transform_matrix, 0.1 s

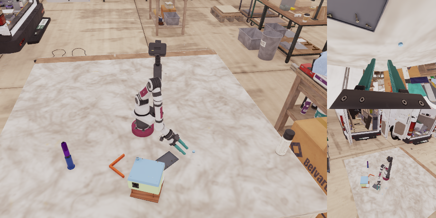R 62 408 93, -23 70 -67, -97 -17 15, 35. Camera 1042 869 1292, -65 -43 -63, -57 82 3
matrix: 0.012 -0.973 -0.230 0.062 -0.691 -0.174 0.702 0.408 -0.723 0.150 -0.674 0.093; gripper: 0.035

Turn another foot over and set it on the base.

matrix: 0.131 -0.932 -0.339 0.043 -0.664 -0.336 0.668 0.414 -0.736 0.137 -0.663 0.092
